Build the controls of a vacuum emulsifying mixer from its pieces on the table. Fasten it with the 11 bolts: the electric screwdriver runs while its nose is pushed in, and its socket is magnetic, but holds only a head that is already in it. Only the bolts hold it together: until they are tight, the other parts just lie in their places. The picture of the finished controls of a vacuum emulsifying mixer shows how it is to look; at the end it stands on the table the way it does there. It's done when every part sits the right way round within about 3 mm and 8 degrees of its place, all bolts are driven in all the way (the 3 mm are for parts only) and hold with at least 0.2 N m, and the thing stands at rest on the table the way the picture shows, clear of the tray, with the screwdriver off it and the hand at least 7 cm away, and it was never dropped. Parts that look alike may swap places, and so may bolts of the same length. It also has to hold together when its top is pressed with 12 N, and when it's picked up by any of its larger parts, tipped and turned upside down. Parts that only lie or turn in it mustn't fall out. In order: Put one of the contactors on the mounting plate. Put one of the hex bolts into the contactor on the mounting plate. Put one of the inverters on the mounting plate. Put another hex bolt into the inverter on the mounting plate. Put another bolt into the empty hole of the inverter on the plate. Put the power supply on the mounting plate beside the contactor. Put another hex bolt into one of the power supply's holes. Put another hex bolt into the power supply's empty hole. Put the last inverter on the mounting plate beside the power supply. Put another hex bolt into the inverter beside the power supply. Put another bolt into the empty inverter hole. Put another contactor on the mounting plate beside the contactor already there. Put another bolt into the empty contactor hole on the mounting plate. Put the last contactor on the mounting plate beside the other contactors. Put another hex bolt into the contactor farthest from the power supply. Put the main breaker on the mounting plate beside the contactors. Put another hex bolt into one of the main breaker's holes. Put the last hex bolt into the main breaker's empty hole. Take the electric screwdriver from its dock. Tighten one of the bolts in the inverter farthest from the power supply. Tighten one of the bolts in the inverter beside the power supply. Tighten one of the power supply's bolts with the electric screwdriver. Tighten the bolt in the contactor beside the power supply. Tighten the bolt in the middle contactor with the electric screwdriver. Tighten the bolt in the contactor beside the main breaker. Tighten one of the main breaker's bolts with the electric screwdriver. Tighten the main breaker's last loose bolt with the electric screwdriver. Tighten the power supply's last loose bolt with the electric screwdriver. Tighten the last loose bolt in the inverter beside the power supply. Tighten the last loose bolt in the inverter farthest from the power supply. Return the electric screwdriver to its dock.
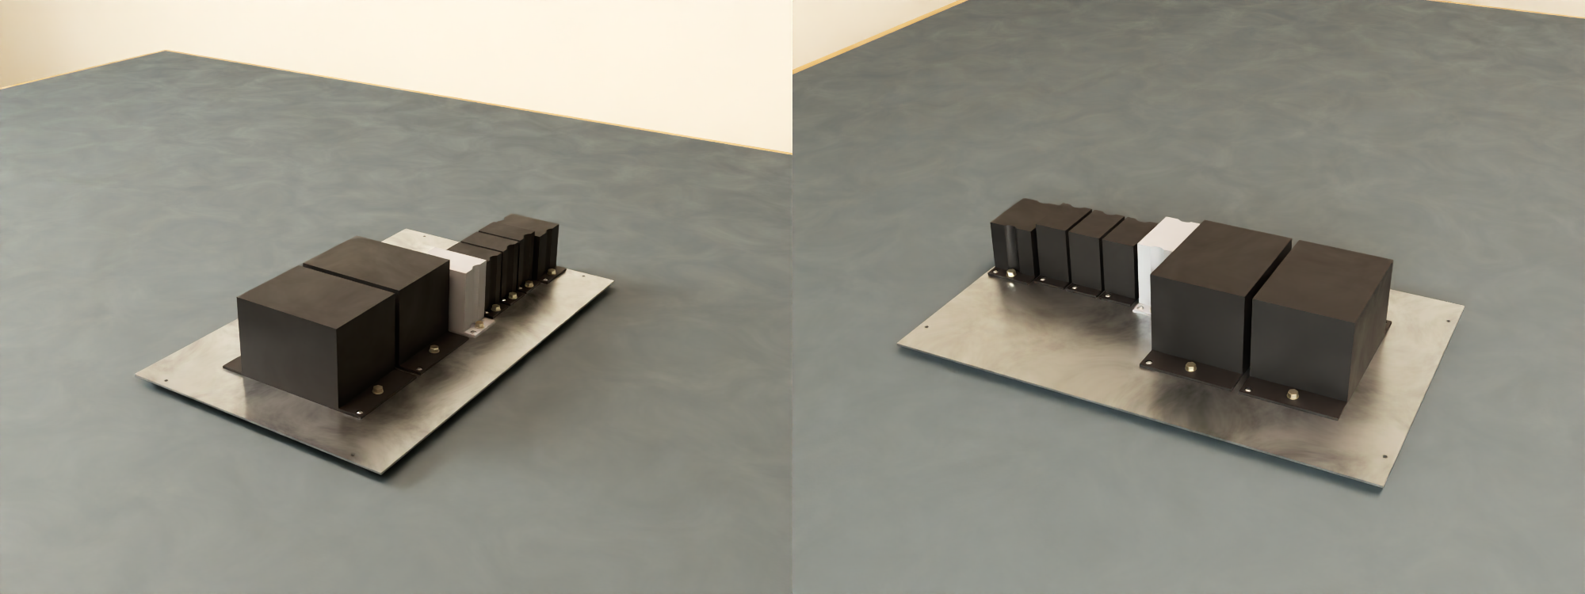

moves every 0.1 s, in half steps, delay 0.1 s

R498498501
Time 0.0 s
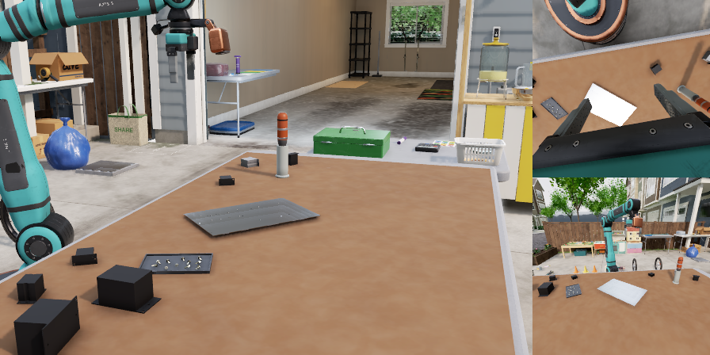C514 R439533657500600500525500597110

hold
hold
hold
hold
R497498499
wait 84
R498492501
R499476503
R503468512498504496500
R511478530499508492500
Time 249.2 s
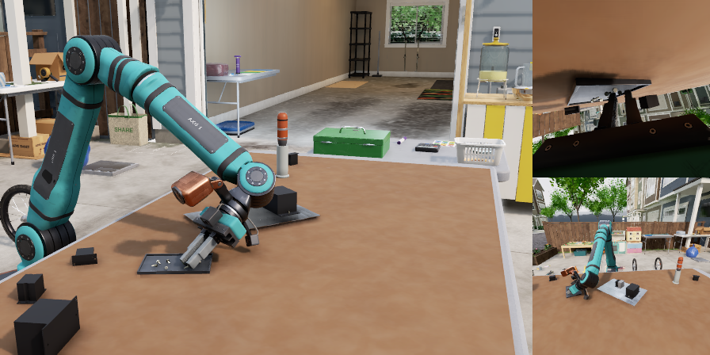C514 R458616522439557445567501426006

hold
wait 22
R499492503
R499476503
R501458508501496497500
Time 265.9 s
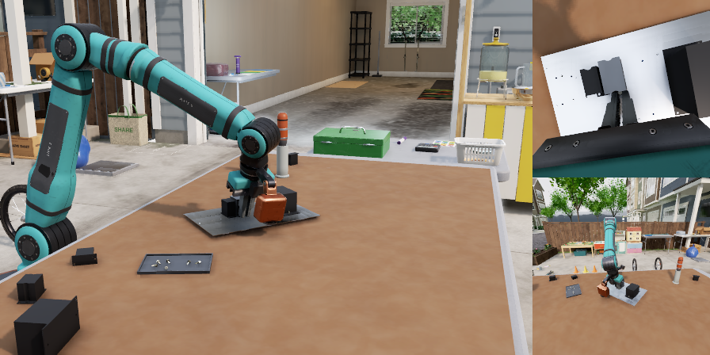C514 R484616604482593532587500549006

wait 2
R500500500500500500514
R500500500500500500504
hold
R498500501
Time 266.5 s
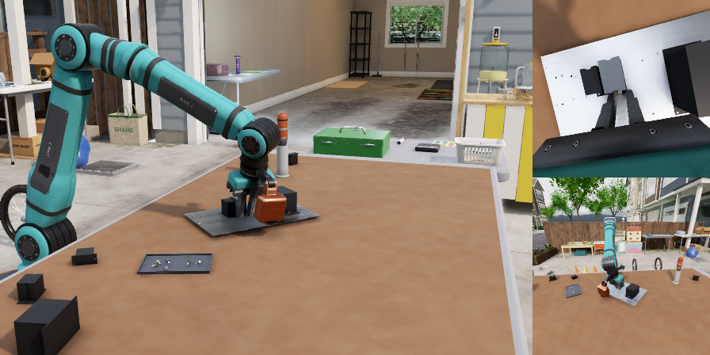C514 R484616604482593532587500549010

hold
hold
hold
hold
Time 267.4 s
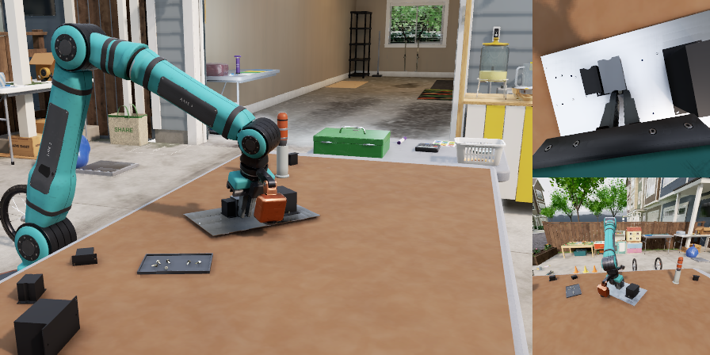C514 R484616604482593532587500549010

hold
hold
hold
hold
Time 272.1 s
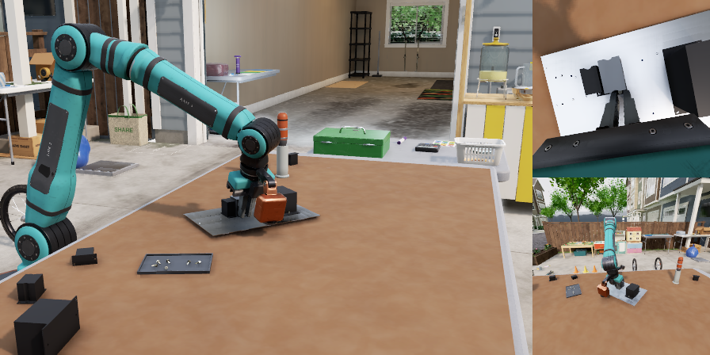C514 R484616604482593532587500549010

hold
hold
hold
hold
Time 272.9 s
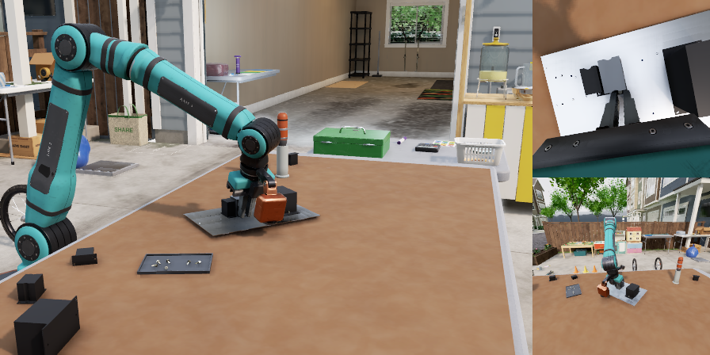C514 R484616604482593532587500549010

hold
hold
hold
hold
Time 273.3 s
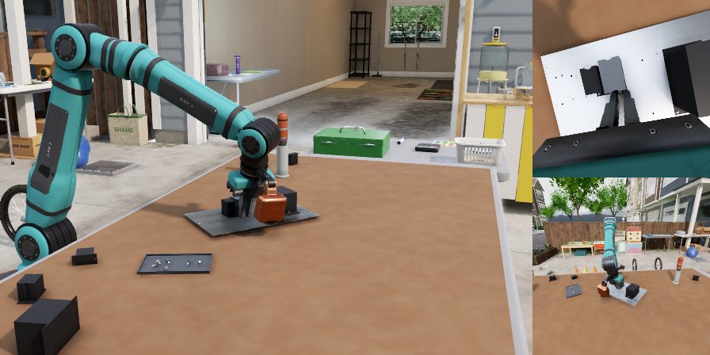C514 R484616604482593532587500549010

hold
hold
hold
hold
hold
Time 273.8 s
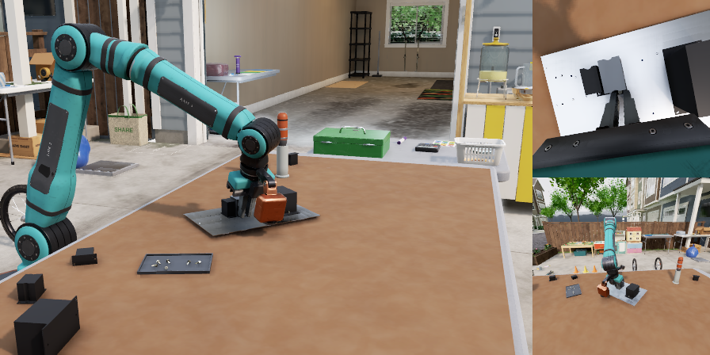C514 R484616604482593532587500549010

hold
hold
R498494501
R500480496
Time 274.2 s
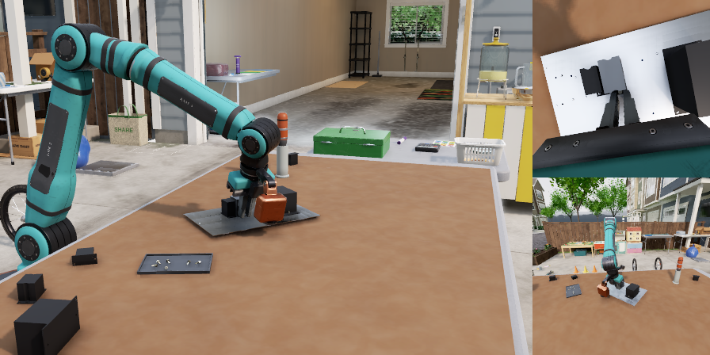C514 R484616604482593532587500549010

R503462486
R502446475497500499500
R497438462497498497500
R486434443494494496500
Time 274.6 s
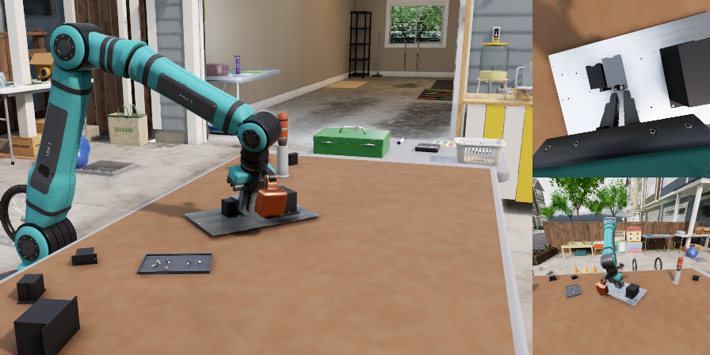C514 R485610601482593531587500549010

R473438422490490493540
R458446403483486490540
R444458396478482485540
R436470393476480484540
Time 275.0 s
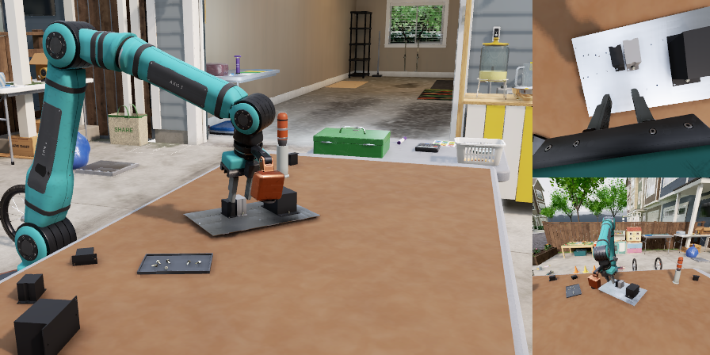C514 R478599584486597521583499556064

R431478393475478483530
R430484391474478481500
R430486391474478481500
R430490391475478478500
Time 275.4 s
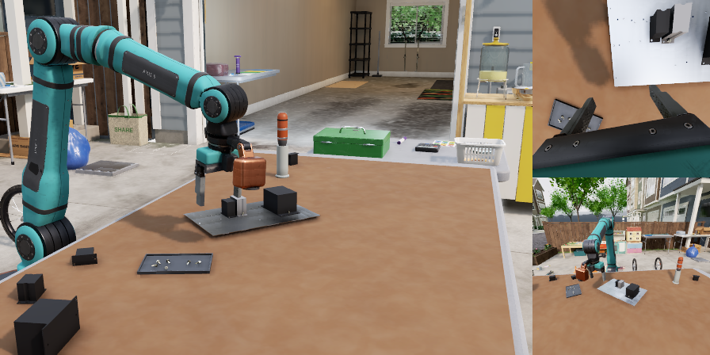C514 R466595564496600506574499567094

R430490391475478478500
R429490393477478477500
R428488394477480477500
R429490393479480477500
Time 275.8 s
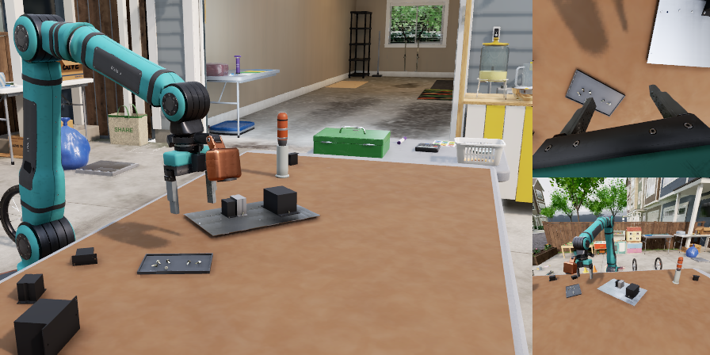C514 R454594544510599493564499576094

R433492392479478477500
R435494391480478474500
R435492391480478474500
R432492394482480473500
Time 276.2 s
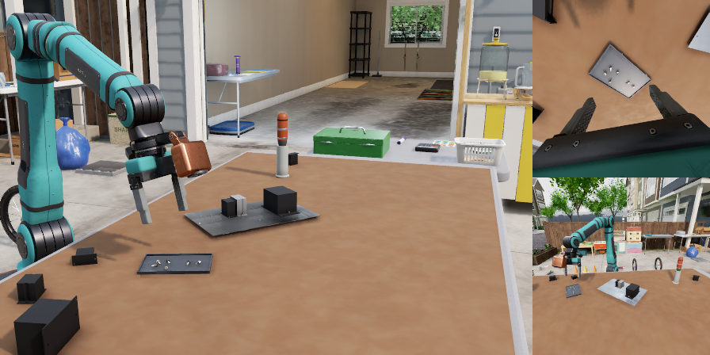C514 R444593527525596485555499584094

R432496399482480473500
R433498401484480472500
R432496403484480472500
R433498403486480473500
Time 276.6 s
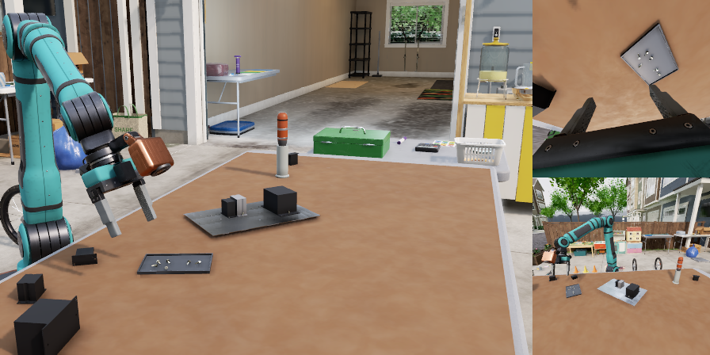C514 R432592508543588480543499590094

R433500403488480473500
R433504403488480473500
R433506401489480470500
R431506401489478470500
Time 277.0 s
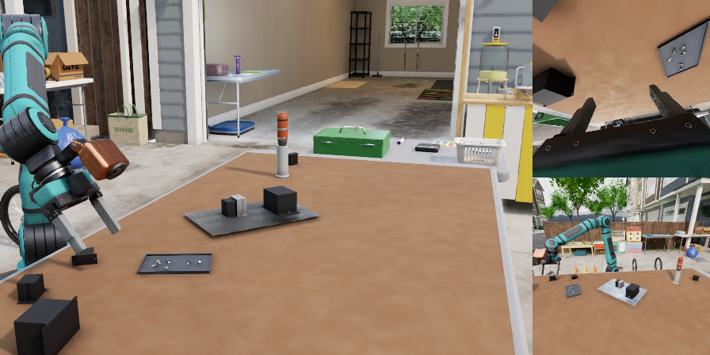C514 R420593490561577481531500595094

R432508399492478471500
R430508400492480471500
R433512403494482472500
R439518406495486478500
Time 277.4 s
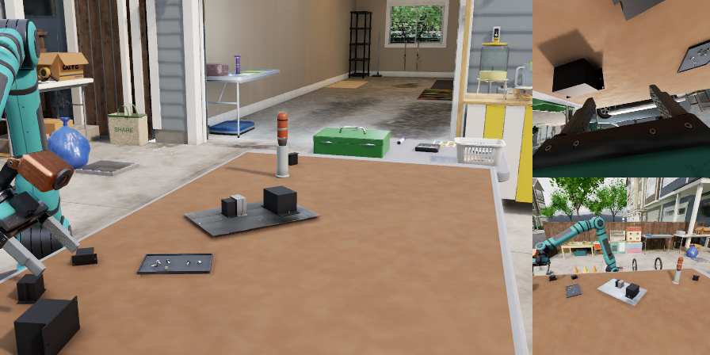C514 R408595471576564486518500598094

R451524412497488484500
R466528423
R480532439
R494530461499500498500
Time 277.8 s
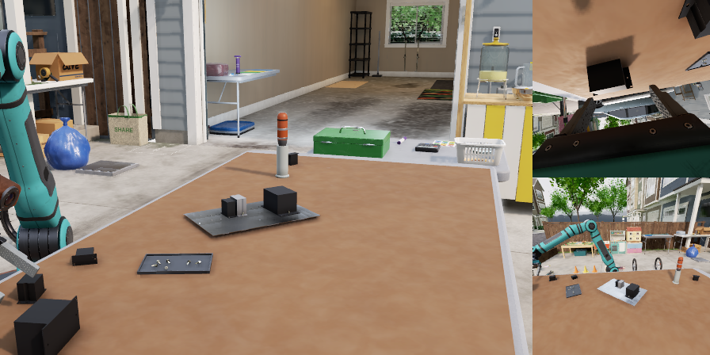C514 R400600455582556491511500599094

R504526479
hold
hold
hold
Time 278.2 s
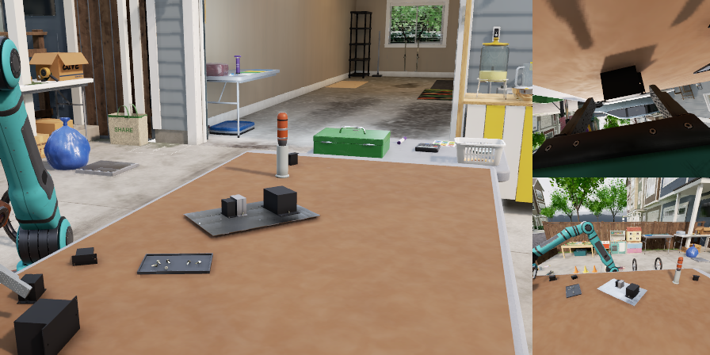C514 R400604451583556491511500599094

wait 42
R501498502
R507502501
R518510501500504500500
R529516501
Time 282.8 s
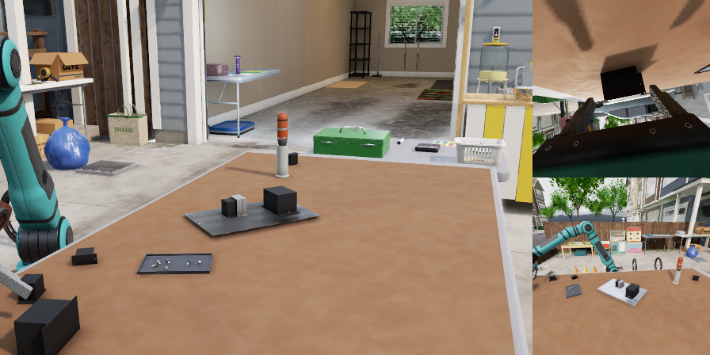C514 R402605451582556490512500599094

R535520500
R538522497
R538524497
R533520496
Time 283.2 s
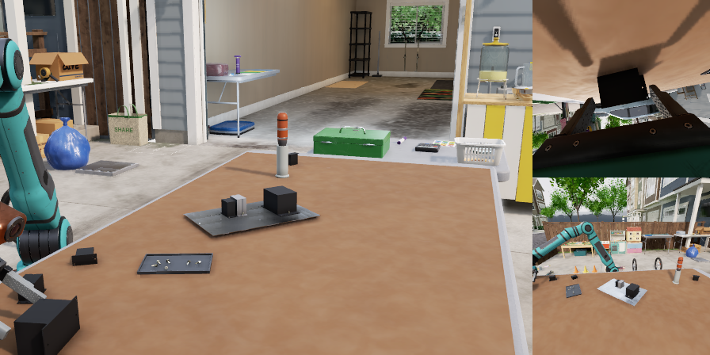C514 R408609450582556489513500599094

R526516500
R520510500
R513506501
R511504500
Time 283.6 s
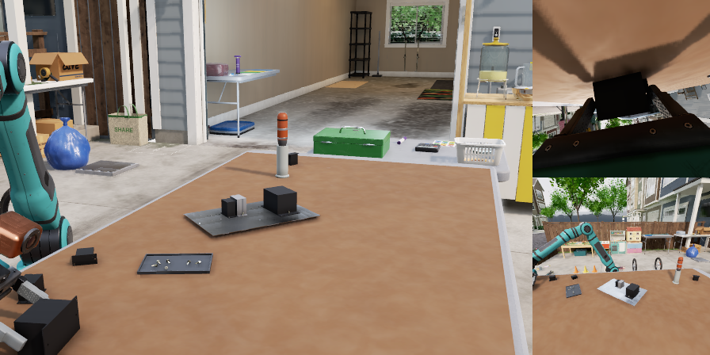C514 R413612450582556489513500599094

R506502499
R504500500
hold
R499496503500502500460
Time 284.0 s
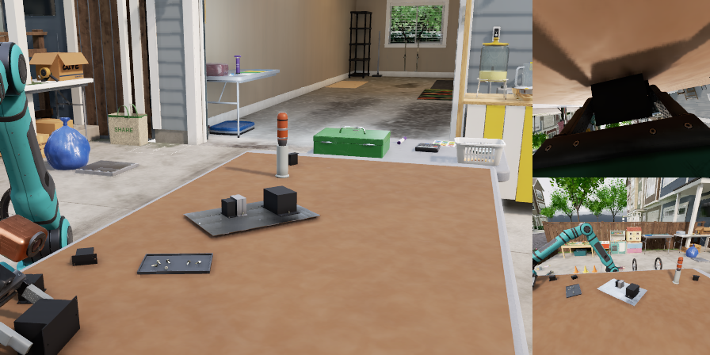C514 R414613449582556489513500599094

R499496503500502500460
R499496503497500499460
R499496503497500499490
R499496503500500500490
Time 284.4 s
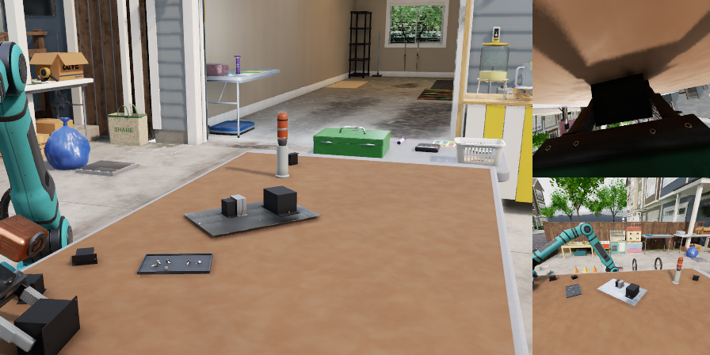C514 R414613449582556489513501599077

R498496501500500500490
hold
hold
hold
hold
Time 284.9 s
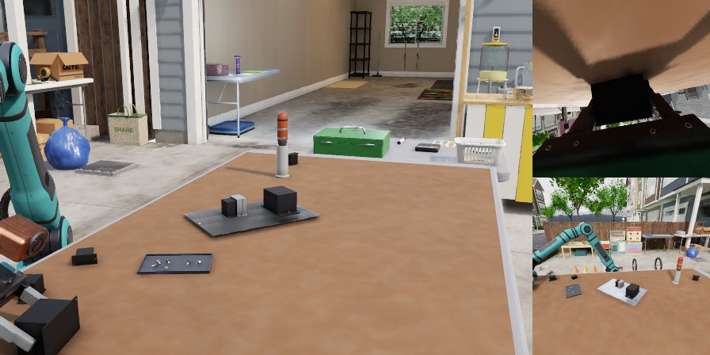C514 R414613449582556489514500599077

hold
hold
R499496503
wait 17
R499482503
R501464506
R505440515501500502500
R509426531500498504500
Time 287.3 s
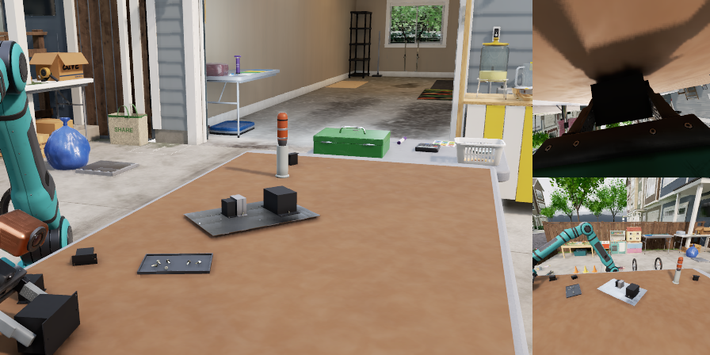C514 R414609450582556489513500599077

R521426554500496509500
R536436578502492514500
R549452597503490523500
R552468608504488529500
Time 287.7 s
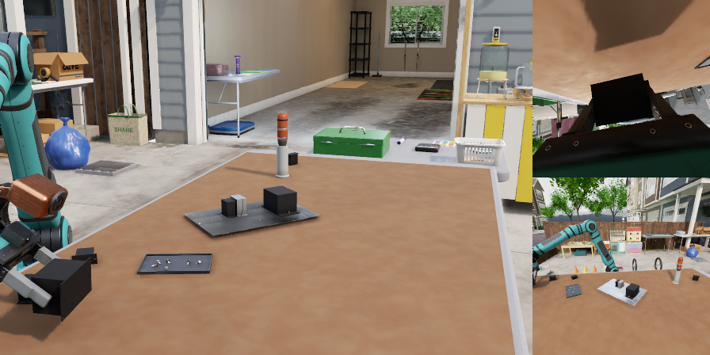C514 R420598462577563492510500600077

R553484616501486532500
R554492618501486532500
R556494618501486532500
R556494618502486534500
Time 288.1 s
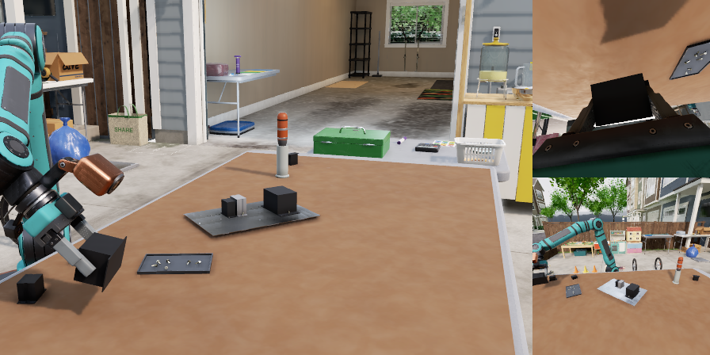C514 R430596483563578499501501600077

R555492616500484535500
R552492615499484533500
R550494614499486533500
R549496612497486534500
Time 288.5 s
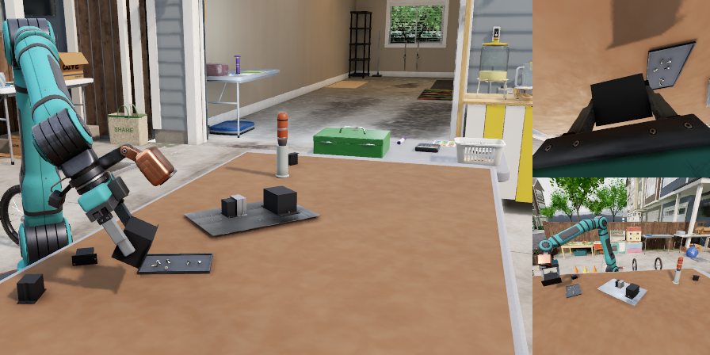C514 R441596506541591503491500600077

R548494610497486534500
R546490611497486532500
R547490613495486533500
R550490615495486533500
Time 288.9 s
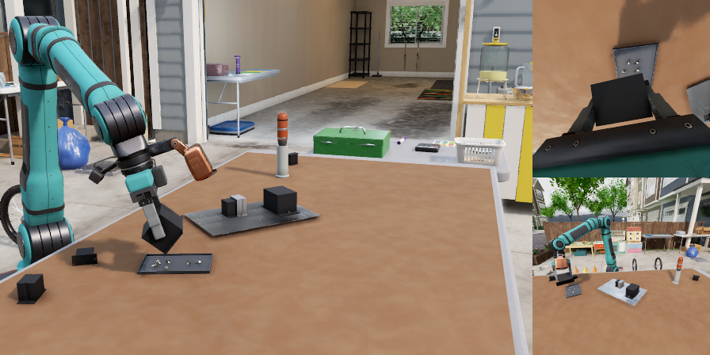C514 R449596524523597503483501599077

R552492615495484533500
R551492613494486531500
R551492611492486532500
R550492609492486532500
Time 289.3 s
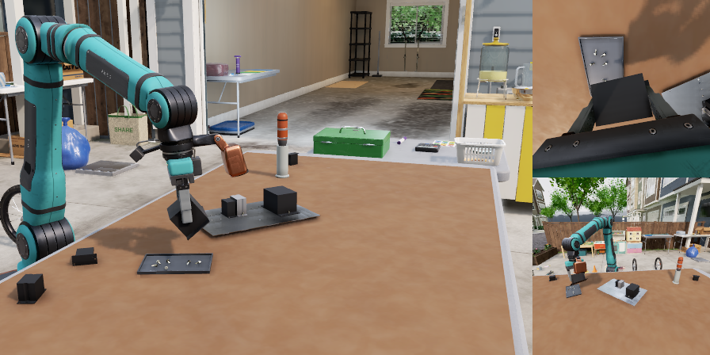C514 R458595544502600500474501597077

R553492610490486533500
R554492609490486533500
R553490612490486533500
R553492612490486533500
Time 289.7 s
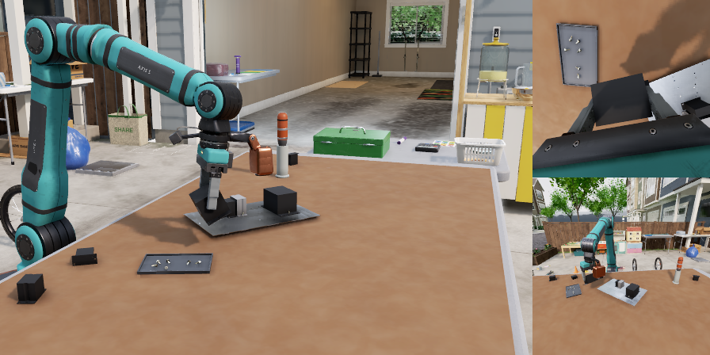C514 R467594564482598492465501594077

R553492610489486531500
R554490608488486532500
R554488608487486530500
R554488608487486530500
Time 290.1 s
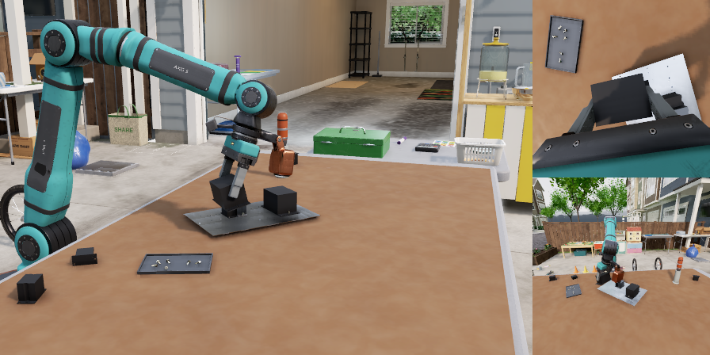C514 R477593584464592482457501590077

R553492606489488525500
R550496600491492519500
R545504587493496514500
R541510574497498508500
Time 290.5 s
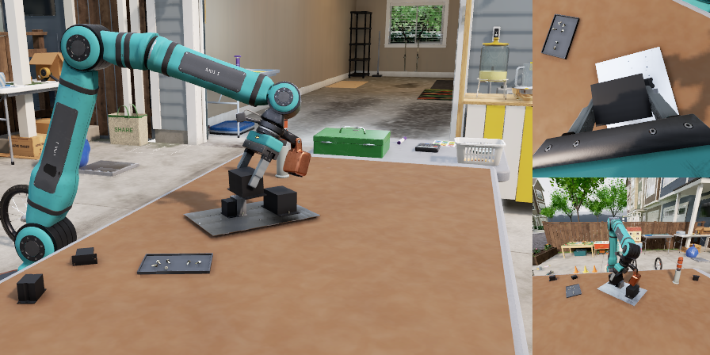C514 R486593602454584473451501587077

R530518554
R520520535
R508514518500500500500
R503506507
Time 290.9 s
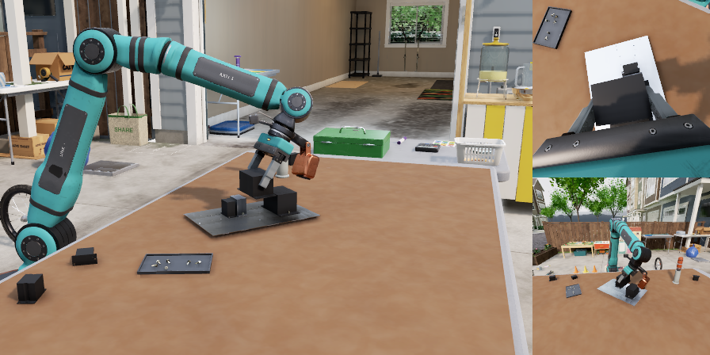C514 R491596610452584472451501587077

hold
hold
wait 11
R498500501
R503506503
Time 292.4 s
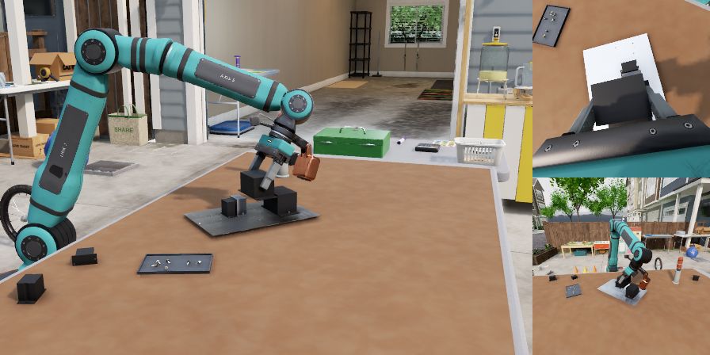C514 R491597610452584472451501587077

R506514504
R506520504
R503524501
R500524500
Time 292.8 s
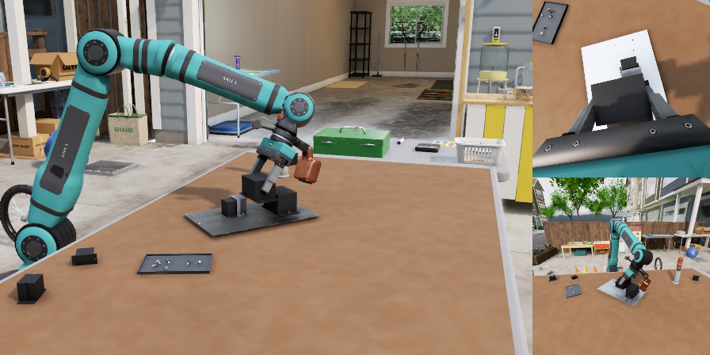C514 R492600611452583472451501587077

R500524500
R498524501
R498524501
R498524501
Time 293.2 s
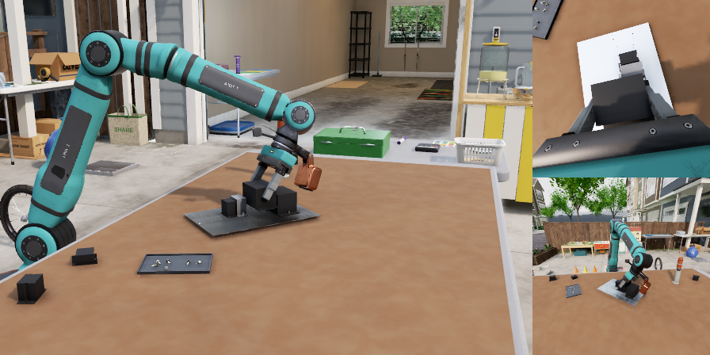C514 R492605611452583472451501587077

R500520500
R500516500
R499512498
R497508499
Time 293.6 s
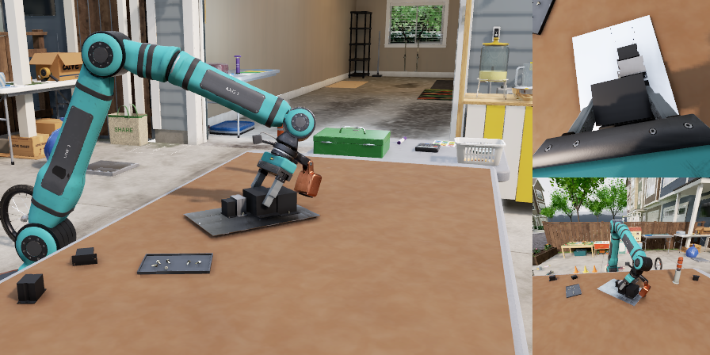C514 R493610611452583472451501587077

R497504499
R498502501
hold
hold
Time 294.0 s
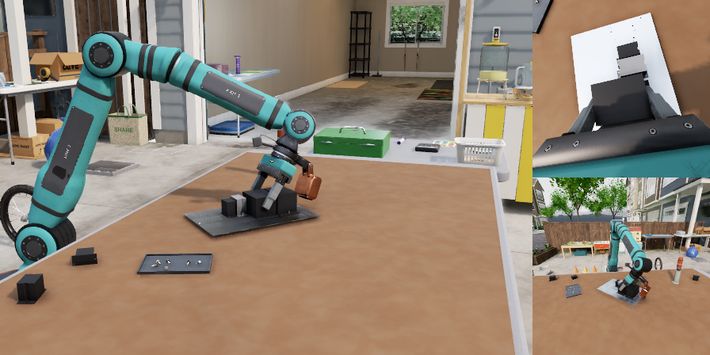C514 R492611610452583472451501587077

hold
R498500501502500499500
hold
hold
hold
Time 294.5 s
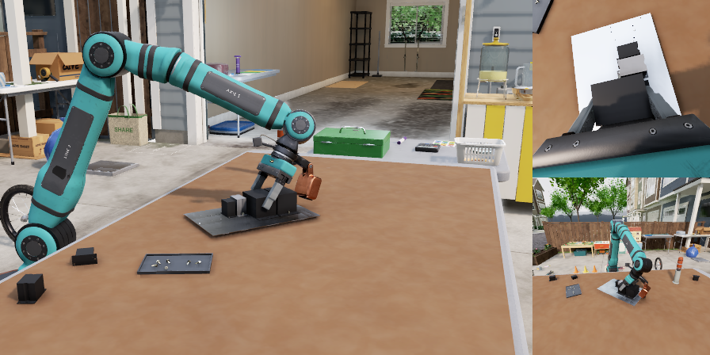C514 R492611610452583472451501587077

hold
hold
hold
hold
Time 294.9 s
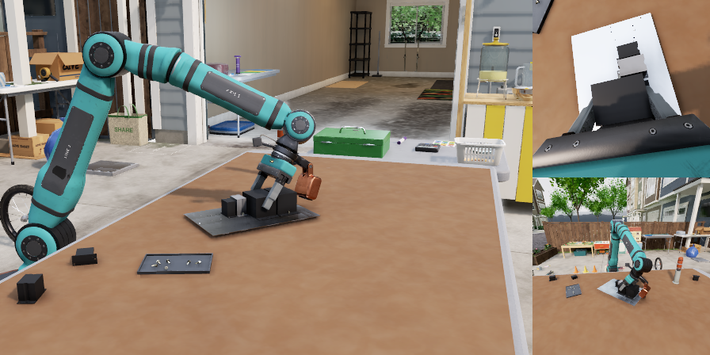C514 R492611610452583472451501587077

hold
hold
hold
R498502501502500499514
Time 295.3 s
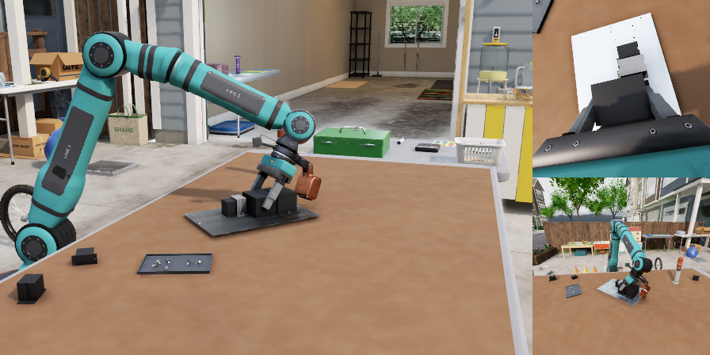C514 R492611610452583472450501587079

R498502501502500499508
hold
hold
hold
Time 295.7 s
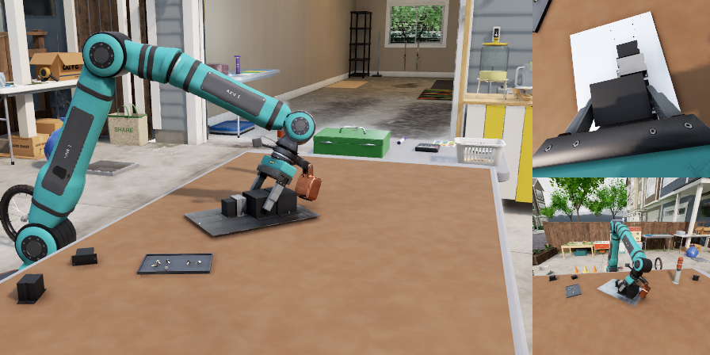C514 R492611611452583472451501587085

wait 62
R500494500
R507482506
R515470509
R521460513
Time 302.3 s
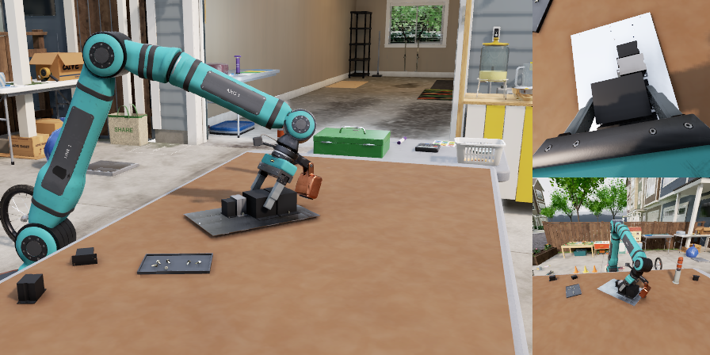C514 R494609611452583472450501587085

R523456514
R524454516
R523450514
R519440505503506497500
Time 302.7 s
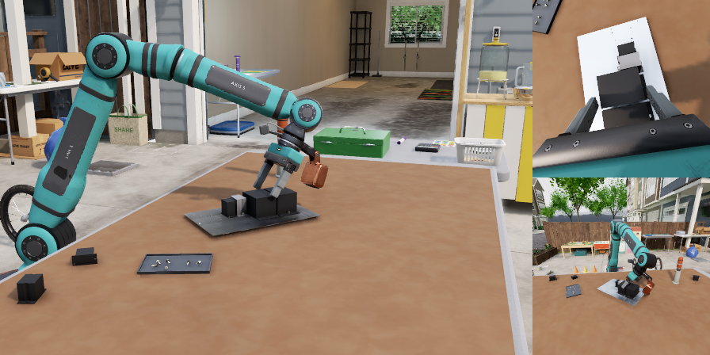C514 R498601614453584472450501587085

R510436489505512491500
R491448469509520485500
R470470456509526481460
R457490447509532476460
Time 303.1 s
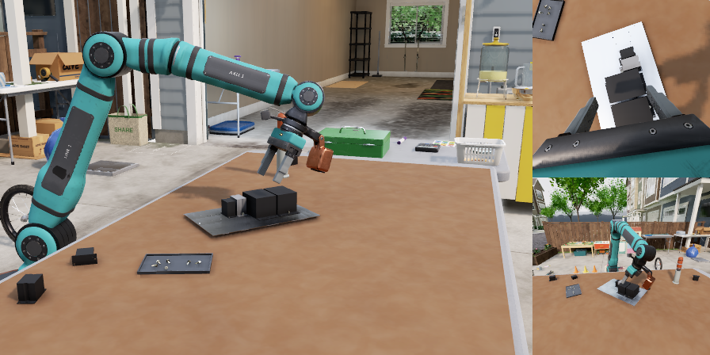C514 R498592610457588481460500592079

R453502446508534474460
R453508446508534473460
R455508448505534472475
R455506448505534472500
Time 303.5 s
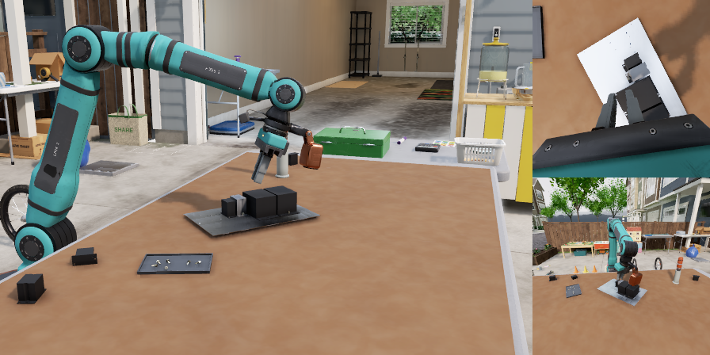C514 R490593600469595494481500598014

R455504448502534471500
R455506448501534471500
R455508448501534471500
R457506447499534472500
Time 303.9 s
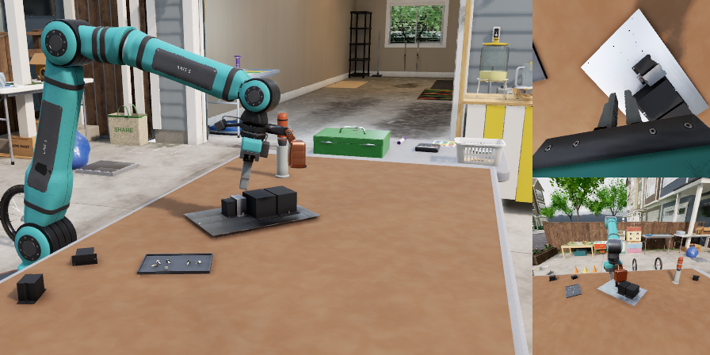C514 R482595591486599500503500600014

R456504445496534471500
R456502445494534472500
R454502446492534473500
R456504445492534473500
